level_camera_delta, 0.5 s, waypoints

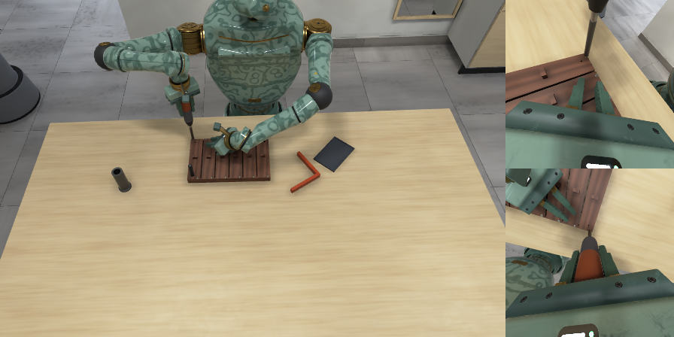R -254 997 965, 0 100 -1, -85 0 -52, 34. L -176 1143 933, -67 60 44, 55 0 83, 20. Base. Camera 1190, -1 82 58, 100 1 0

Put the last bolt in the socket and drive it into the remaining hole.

R503501497501500501466 L500500500 B500500500
